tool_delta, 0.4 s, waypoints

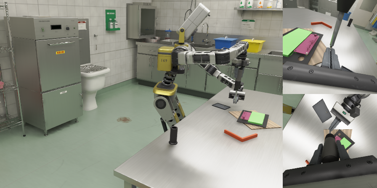R 688 415 1712, 0 100 0, 92 0 39, 37. L 694 612 1722, -42 24 -88, -90 -1 43, 2. Base. Camera 1443, 1 31 95, 100 -2 0

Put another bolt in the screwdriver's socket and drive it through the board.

R500500498500500501490 L506500499500500500498 B500500500
